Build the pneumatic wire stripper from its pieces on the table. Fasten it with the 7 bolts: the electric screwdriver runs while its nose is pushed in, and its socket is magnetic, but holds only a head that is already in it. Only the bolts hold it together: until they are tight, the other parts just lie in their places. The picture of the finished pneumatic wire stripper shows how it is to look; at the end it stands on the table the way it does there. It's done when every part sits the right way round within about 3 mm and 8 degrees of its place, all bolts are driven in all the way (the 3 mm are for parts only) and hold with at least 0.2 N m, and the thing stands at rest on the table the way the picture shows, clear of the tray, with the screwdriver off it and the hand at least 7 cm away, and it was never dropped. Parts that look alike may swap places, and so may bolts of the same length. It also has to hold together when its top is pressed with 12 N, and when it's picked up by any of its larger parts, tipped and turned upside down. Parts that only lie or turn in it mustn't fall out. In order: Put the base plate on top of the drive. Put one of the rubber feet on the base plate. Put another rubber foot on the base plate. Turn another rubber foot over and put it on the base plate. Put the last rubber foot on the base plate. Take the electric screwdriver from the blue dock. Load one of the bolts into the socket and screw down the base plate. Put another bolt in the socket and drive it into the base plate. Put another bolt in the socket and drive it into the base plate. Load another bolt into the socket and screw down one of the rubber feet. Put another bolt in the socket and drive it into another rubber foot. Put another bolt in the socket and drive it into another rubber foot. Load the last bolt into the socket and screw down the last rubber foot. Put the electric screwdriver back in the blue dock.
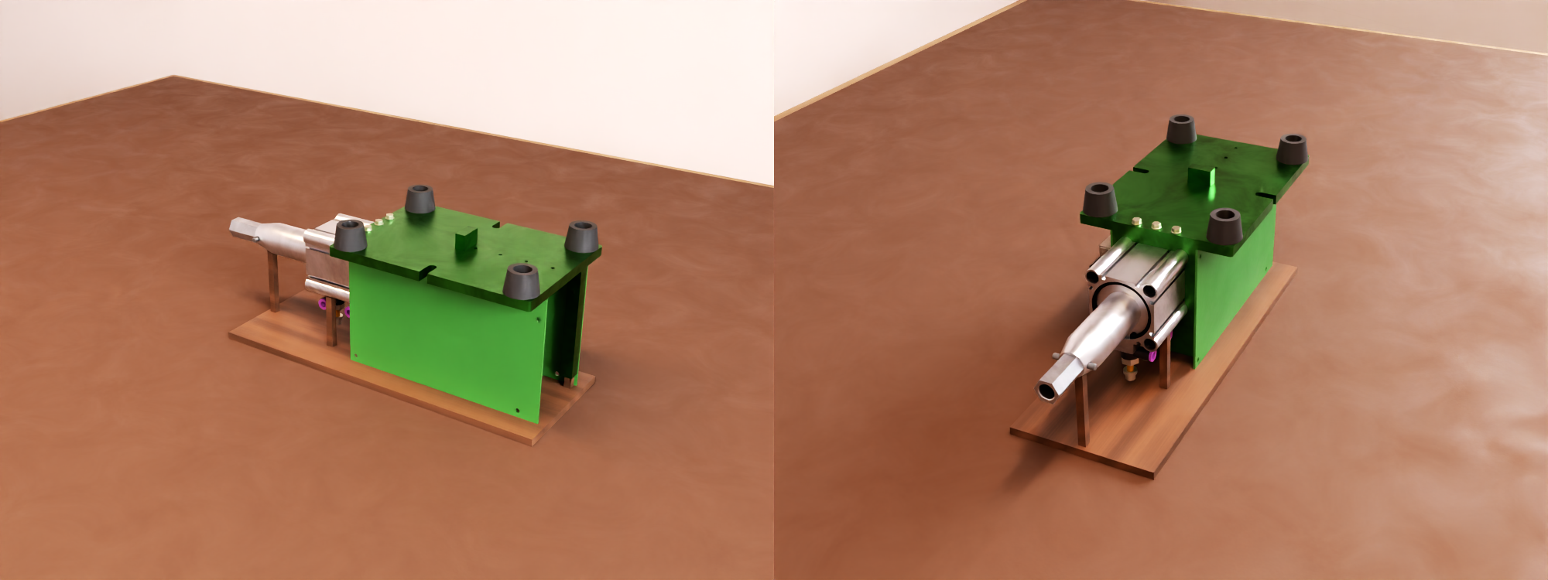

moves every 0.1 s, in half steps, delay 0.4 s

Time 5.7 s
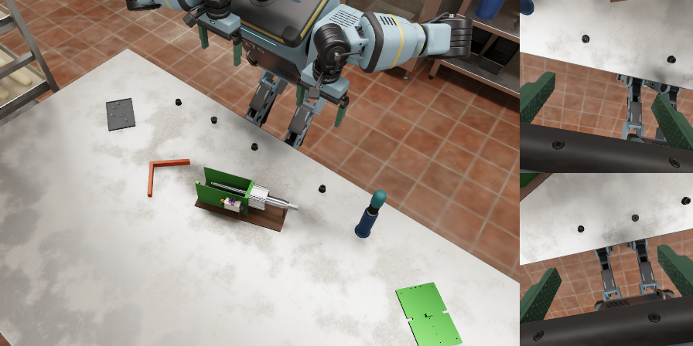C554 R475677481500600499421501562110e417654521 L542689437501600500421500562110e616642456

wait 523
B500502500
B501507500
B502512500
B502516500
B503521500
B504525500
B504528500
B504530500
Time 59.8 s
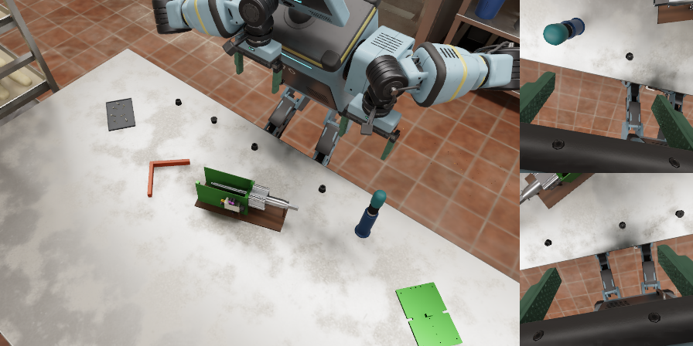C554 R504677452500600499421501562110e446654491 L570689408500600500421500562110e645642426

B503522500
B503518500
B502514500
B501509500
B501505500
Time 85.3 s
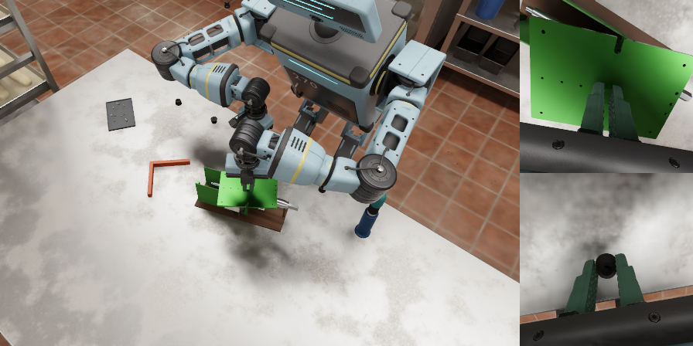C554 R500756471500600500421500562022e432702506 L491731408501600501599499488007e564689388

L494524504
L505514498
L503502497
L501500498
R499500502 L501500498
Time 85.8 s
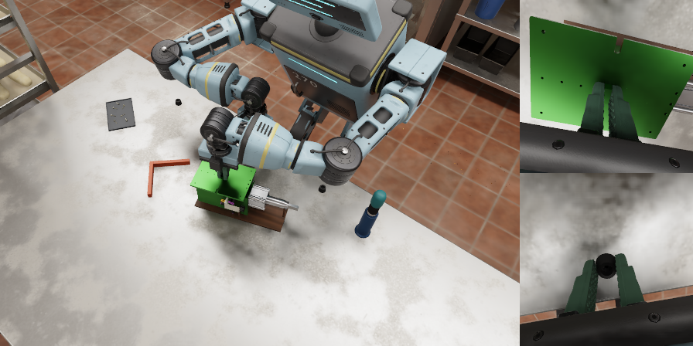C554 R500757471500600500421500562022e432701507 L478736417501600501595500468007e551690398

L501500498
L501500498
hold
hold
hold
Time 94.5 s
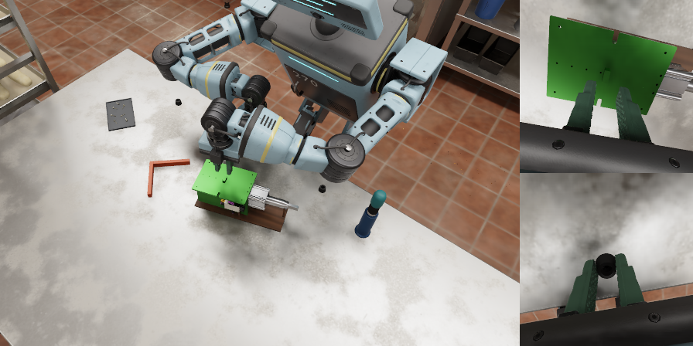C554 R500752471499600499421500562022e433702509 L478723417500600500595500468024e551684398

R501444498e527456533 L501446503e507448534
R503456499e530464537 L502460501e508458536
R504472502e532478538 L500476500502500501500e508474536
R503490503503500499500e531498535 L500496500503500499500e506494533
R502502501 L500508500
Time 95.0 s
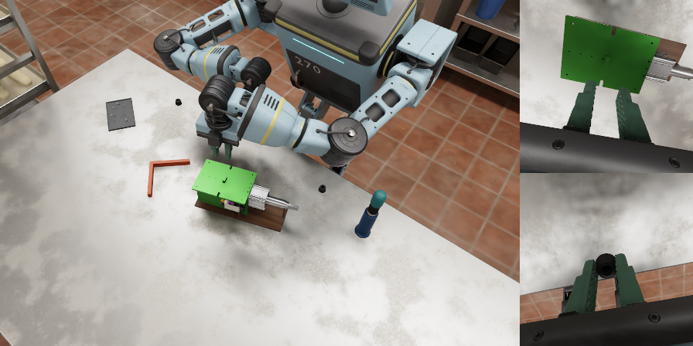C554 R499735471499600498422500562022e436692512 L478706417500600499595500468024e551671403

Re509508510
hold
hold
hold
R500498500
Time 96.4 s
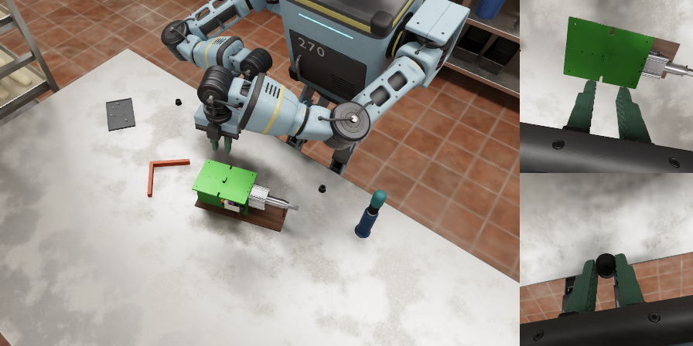C554 R500731471500600500422500562022e441691518 L478702417500600500595500468024e552669408

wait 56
L502500501500498500516
L514508504500484500500
L528518506500470500500e527512477
L549532508500466500500e549506458
L568544509500466500500e566502448
R491500492e494482498 L581554513502466501500e575504447
R479500478e486468496 L586558513502464501500
R465498461 L589562510503464499500
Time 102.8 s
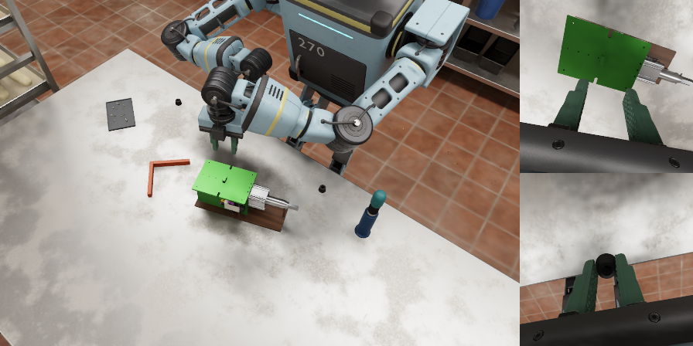C554 R500731471500600500422500562022e441691518 L483705418500600500599500483040e557670403

R450498444 L588564507501464498500e578542475
R441498434 L587562509501466498500
R439500430500498500500 L583560514500466500500
R437498429 L583558514500464500500
R434492430 L583556514501464498500
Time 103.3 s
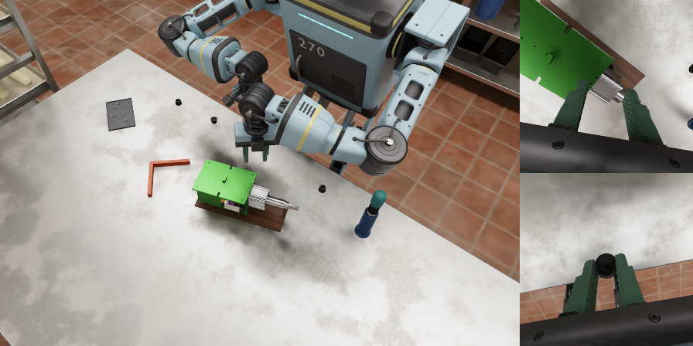C554 R494731465500600500421500562022e439686517 L506721421500600500599500517040e579678392

R434492430e503478473 L585556515501466498500
R437496429 L587554515500466500500
R447512440 L589556516500466500500
R461528455 L589558516500466500500
R479534473 L579562514500464500500
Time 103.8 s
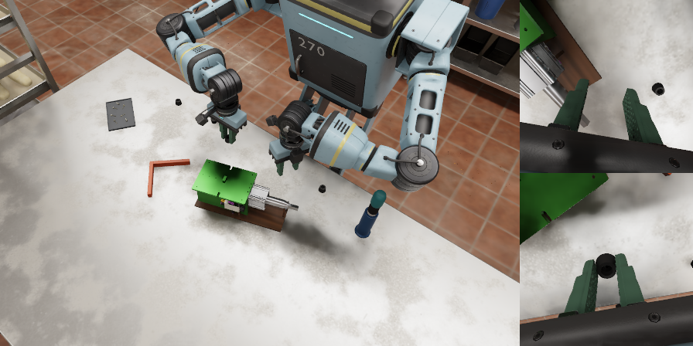C554 R476729446500600501421500561022e439681512 L529737424500600500587500549040e600689390

R493528491 L561564509503468499500
R500518500 L535554504501480498500
L514538502
L504520500500500500500
hold
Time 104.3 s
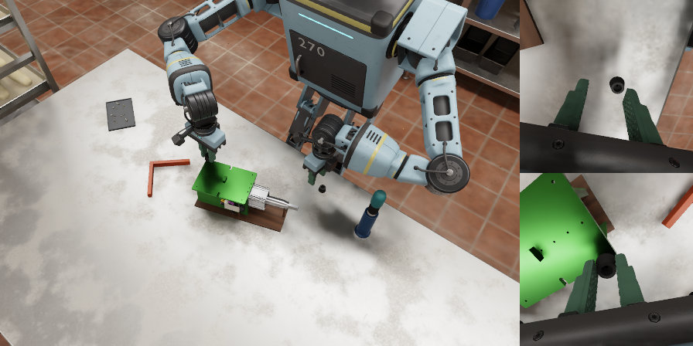C554 R465735433500600500421500561022e442682506 L552754428500600500566501575040e622696394

hold
hold
hold
hold
hold
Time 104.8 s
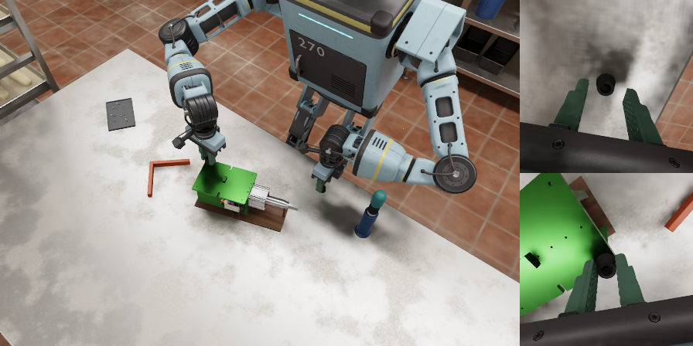C554 R465736433500600500421500561022e442682507 L556761428500600500562500579040e624698395

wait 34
R500502500 L500506500
R501506498 L501516498
R501508498 L503522499
R498508499 L500524500
L498518499
L500508500
hold
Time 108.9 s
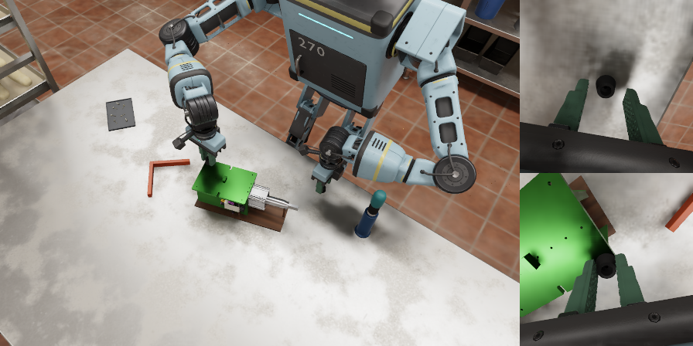C554 R465737433500600500421500561022e442683507 L556763428500600500562500579040e625699396

L500500500500500500460
hold
hold
hold
hold
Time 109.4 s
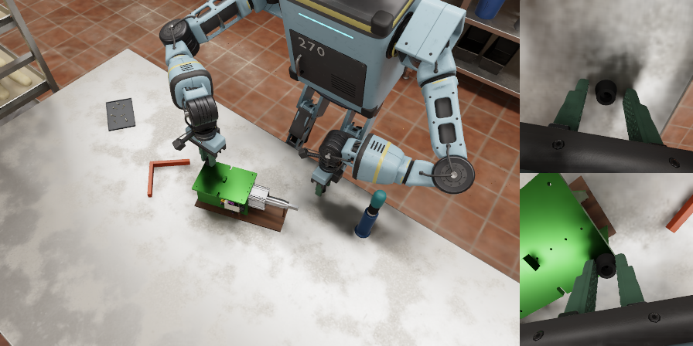C554 R465737433500600500421500561022e442683507 L556766428500600500562500579038e625700396

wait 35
R500504500500500500514 L500498500
L498486499
R500500500 L494470498500498500500
R499484502 L491446496500490500500
R499468508501500498505 L483424495500484500500
R495464533 L465422496500482500500
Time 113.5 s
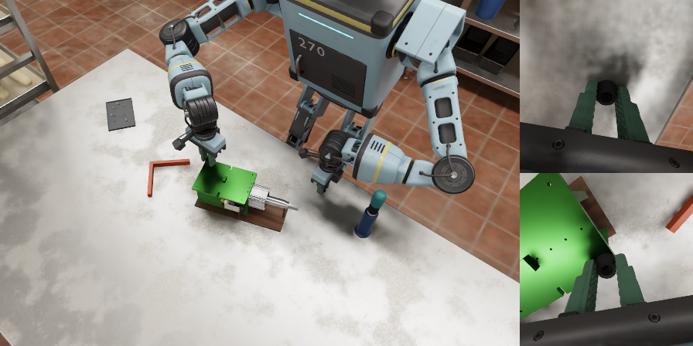C554 R465738433500600500421500561034e442683507 L556765428500600500562500579022e625699396

R495472559500500500500e471484548 L445428496500480500500
R495500578 L428444495501480498500
R496524590 L414456493500480500500
R497538594 L407464493500480500500
R497540594 L405468492500480500500
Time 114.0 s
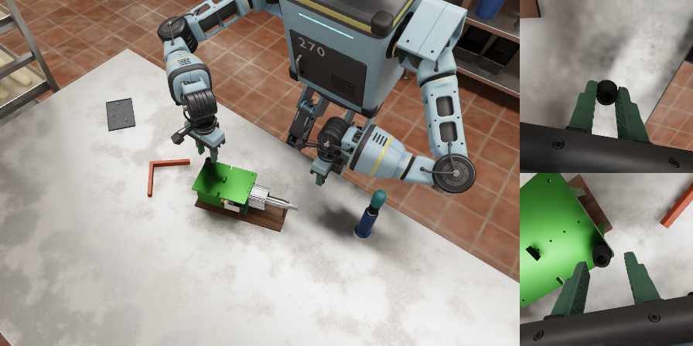C554 R465731438500600500421500561041e438680512 L549748427500600500552501586022e617695393

R497540594 L404472491499480502500e411474505
R495538593 L404474490499480502500e415462505
R494536595 L407474488500480500500
R495536598 L413478491500482500500
R496534596 L425496492499482502500
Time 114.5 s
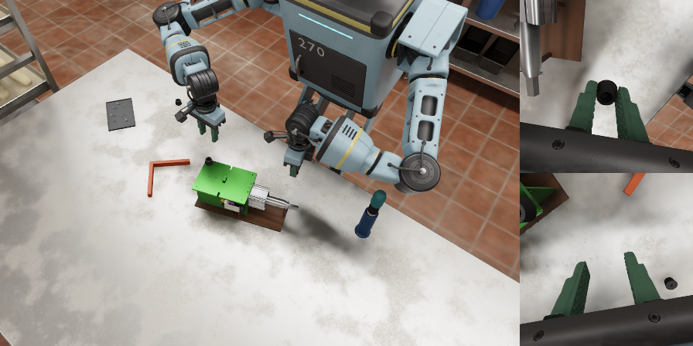C554 R464739463500600500421500561041e433683536 L525737425501600500534500594022e591693393

R496536592 L440514494499484502500
R497544584 L467524495499490502500
R499548569 L490524498
R499540539
R499530513 L500504500
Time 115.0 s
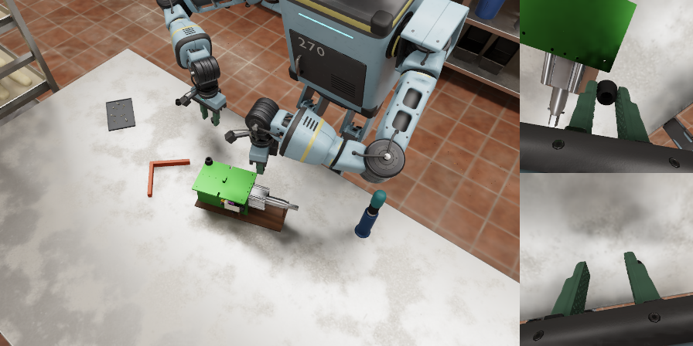C554 R462749490500600500421500561041e434680562 L501733423501600500516500599022e572688399

R500518500 L501502498
hold
hold
hold
hold
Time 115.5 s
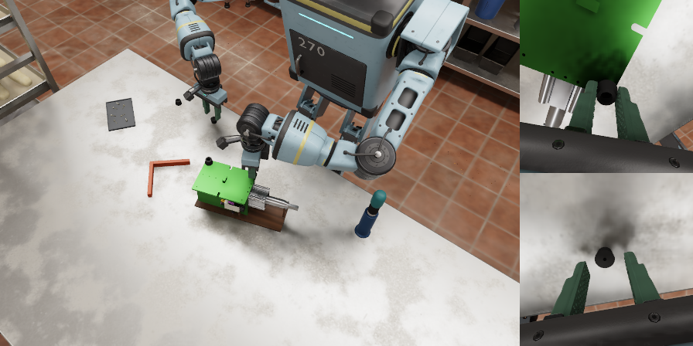C554 R462760502500600500421500561041e436679570 L498736423500600500514500599022e572689400

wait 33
R502506501 L499504502
R502516501 L499508502
R502522501 L500508500
R501520498 L501506498
R501512498
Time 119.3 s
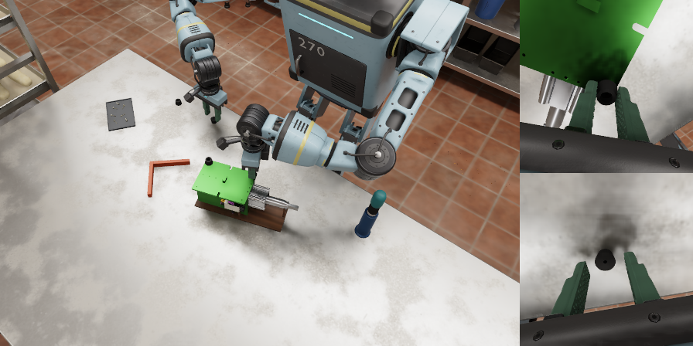C554 R462760501500600500421500561041e436680569 L499737423500600500514500599022e572690400

hold
hold
R500500500500500500460
Re496494498
hold
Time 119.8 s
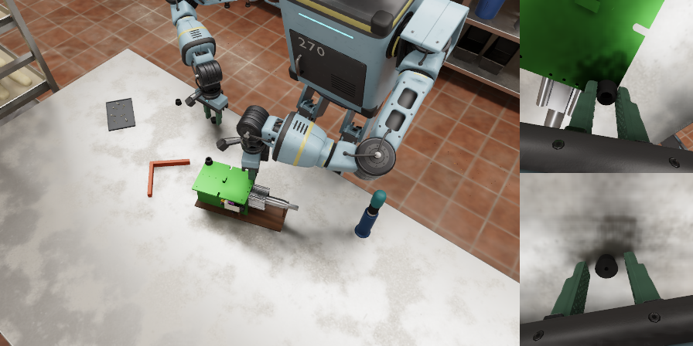C554 R462764501500600500421500561041e437682568 L499738423500600500514500599022e572690400

hold
hold
R500500500
hold
hold
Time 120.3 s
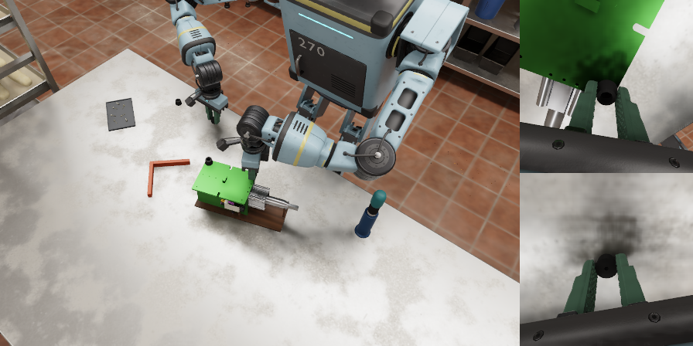C554 R462764501500600500421500561023e436681568 L499738423500600500514500599022e572690400

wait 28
L500502500500500500514
R500492500
R502480501498500499500
R508456492493500491500 L500492500
R514434478485500478500 L500480500
R523424462480500472500 L498468499503502508500
R528430449478500471500 L497458501507506518504e528488480
R531432442478500471500 L498454499512508527500
R534428441478500471500 L498454499513510532500
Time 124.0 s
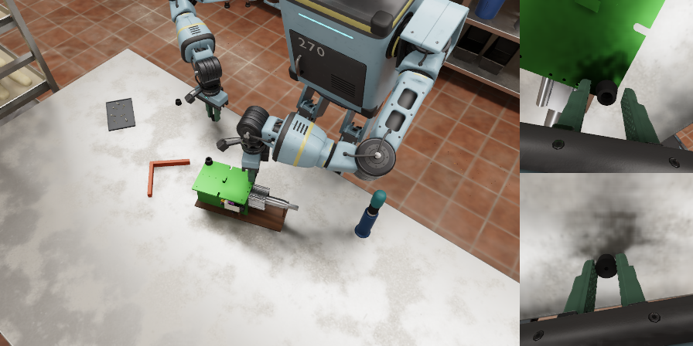C554 R464757500505600496421506561023e436676572 L499737423500600500514500599036e572690400

R535426439478500471500 L502456501513510532500
R533426438478500471500 L506454501513508532500
R530428439478500471500 L507454499513508532500
R530428441478500471500 L508454497513510530500
R527428442478500471500e493498482 L508456497515510530500
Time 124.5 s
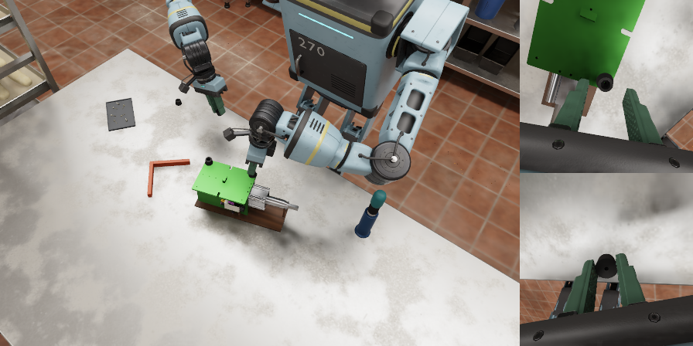C554 R472737486532592476427540556023e435672572 L498725423479597509521496598040e583689394

R527426442478500471500 L509456499514508532500
R530424441478500471500 L510454502513508532500
R533422438478500471500 L510450502513510532500
R531426437478500471500 L510450502513510532500
R531426437476500470500 L510452502513508532500
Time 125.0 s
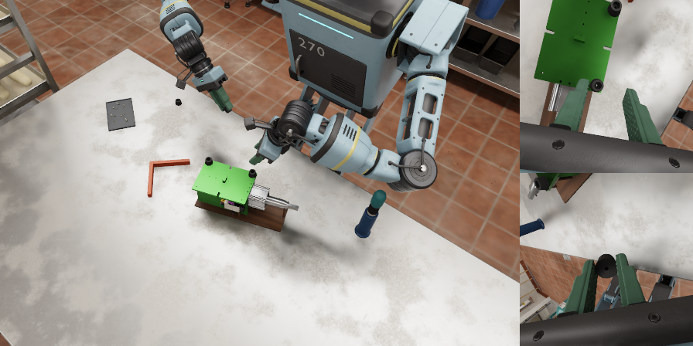C554 R480716469555573458442569544023e433672566 L500712422453585524531491595040e599692392

R528424440476500470500 L511454500515510530500
R526422439478500471500 L511452500515510530500
R526422439478500471500e502524449 L513452501513508532500
R525424441478500471500 L515452500513508532500
R529428443478502471500 L516450498513510532500
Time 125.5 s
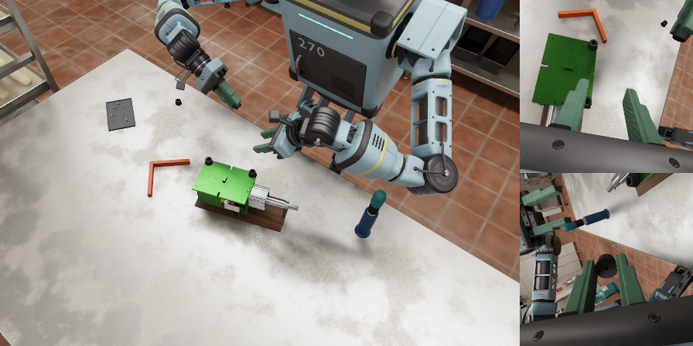C554 R489695452571544446464590526023e432679555 L503699423433563538542490590040e611696392

R535438443478502471500 L514450497513510532500
R533458453482500477500 L512448497514508532500
R528482471490500487500 L514448497514508532500e510522517
R519496486 L511450500513510532500
R511500496498500499500 L503452503513510532500
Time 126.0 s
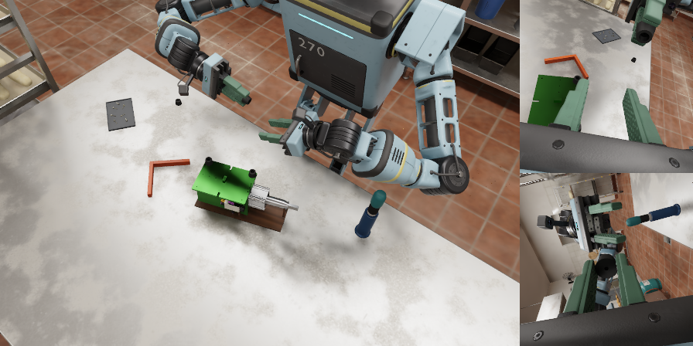C554 R496674435579511440491599506023e435688539 L507685423422536551553493585040e620701396

L493466510511506524500
L485484515507504514500
L487496514503502508500
L494500508
R500500500
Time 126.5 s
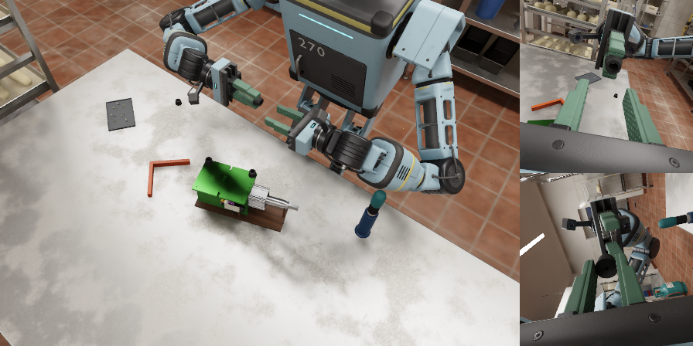C554 R502670429580500439499600499023e437692534 L510671423421505560561500580040e618708401

L500500500
hold
hold
hold
hold
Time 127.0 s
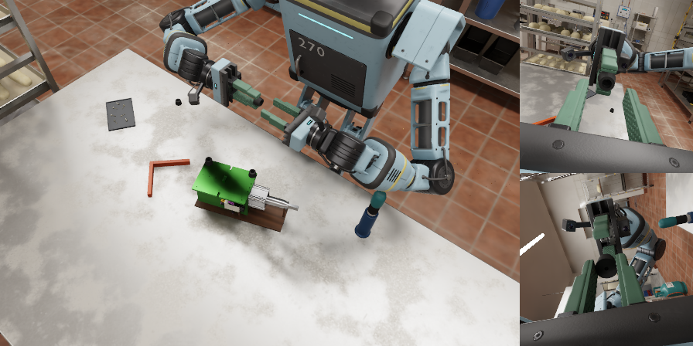C554 R502670429580500440499600499023e437691534 L508670425421500561561501579040e616710403

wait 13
L494500504
L487500510
L482500516499500497500
L481500520
L482500516
L487502510500498500500
hold
hold
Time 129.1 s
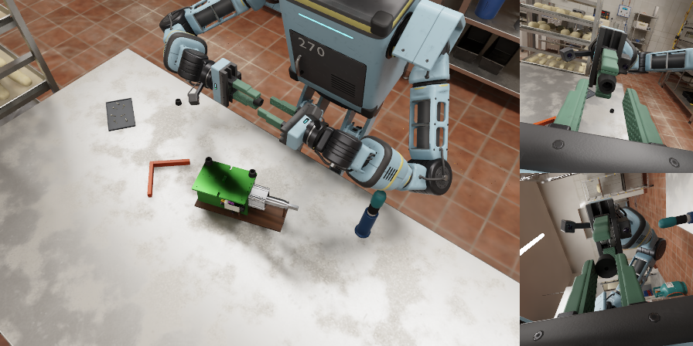C554 R502670429580500440499600499023e437691534 L505670428421501561561501579040e613710402

L500500500
L500500500500500500460
hold
hold
hold
hold
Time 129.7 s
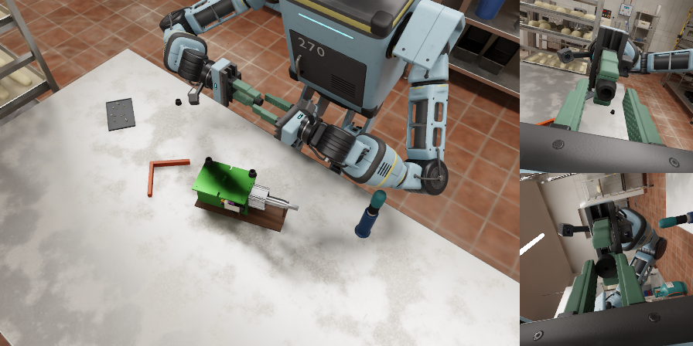C554 R502670429580500440499600499023e437691534 L502670429421501561561501579040e612710402

hold
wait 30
R500500500500500500515
hold
hold
hold
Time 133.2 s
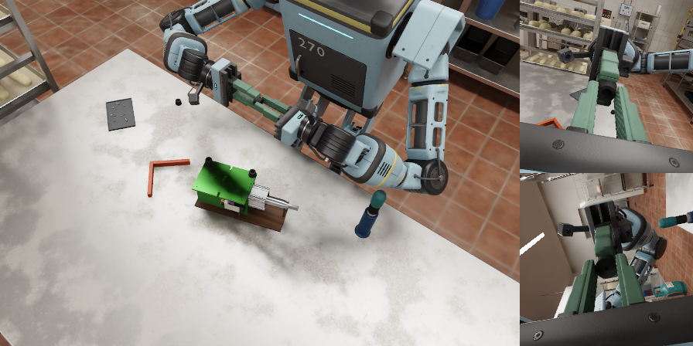C554 R502670430580500440499600499023e437691534 L502670429420501561561501580020e612710402

hold
R491500505 L507500494
R481500514 L518502488
R464510533506502507505 L523510477497498492500
R447524551513500516500 L522520468492496483500
R439542565518500523500e480452578 L509532469489494476500
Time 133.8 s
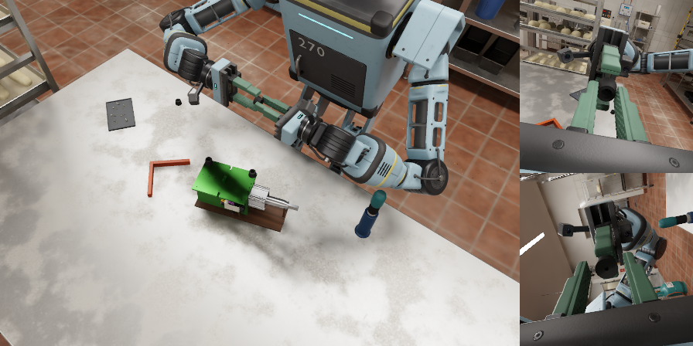C554 R501670430580500440499600499038e437692534 L503670429421501561561501579020e612710402

R445560572521500527497 L493544475487492468500
R447570573521500527500 L484546480486490466500e497456471
R445574572521500527500 L483548480486490468500
R446574570521500527500 L484548480487490468500
R449574568521500527500 L484548480488490467500
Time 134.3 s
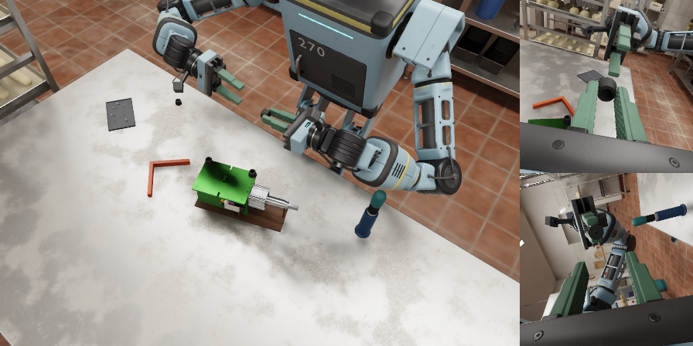C554 R488679444578520440483598511043e433683552 L506677422420519556557496582020e618704398

R449572568522500529500 L485548478486492466500
R448570567522500529500 L486548481486492468500
R447568569521500527500 L484548480486490468500
R446566570521500527500 L483550480486490468500
R446566570520500528500 L483550480486492468500
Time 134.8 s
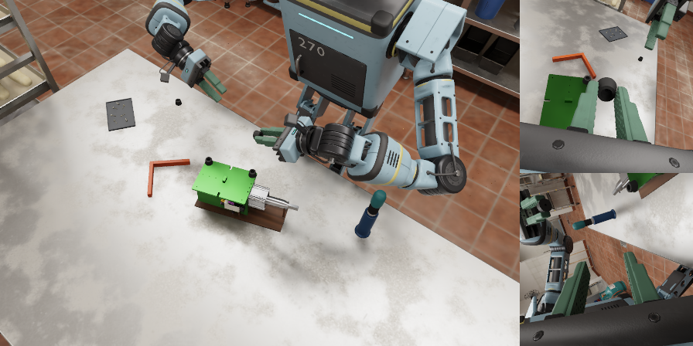C554 R473699464568551447460586531040e435673570 L502691416426550545547491588020e613695392

R444568570523500527500 L484548476486492468500
R443568571523500527500 L486546477487490468500
R441566573520500528500 L486546481488490467500
R443564573520500528500 L488546482486490466500
R445562577523500527500 L488544482486490468500
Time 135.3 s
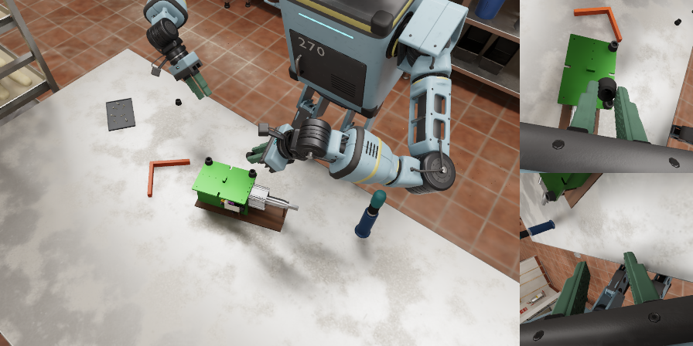C554 R458718484551576460440565547040e438666582 L497705410443576531537490593020e601689390

R446564575523500527500 L488544482486492468500
R443566571521500527500 L489544480486492468500
R441564571520500528500 L487544479486490468500
R439562572520500528500 L486544481487490468500
R445564568520502528500 L494546484487492468500e443484521
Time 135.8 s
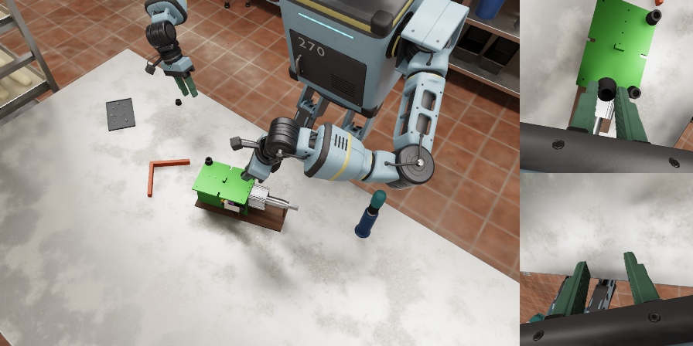C554 R443736504529593478427536557040e441660588 L494717405468593516525492596020e586684391

R456568557521502527500 L501548487487492470500
R472558536516500520500 L501542492491494481500
R489542515 L500534496497498492500
R499522502 L498520499
R503508499
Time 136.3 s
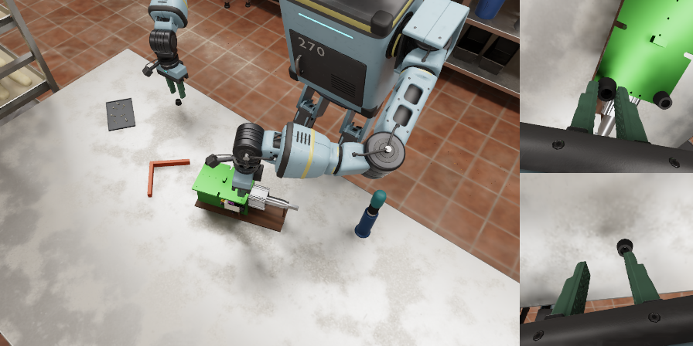C554 R428755523504600497422505562040e442661589 L492730400497600502515499599020e571680397

L499500502
hold
hold
hold
hold
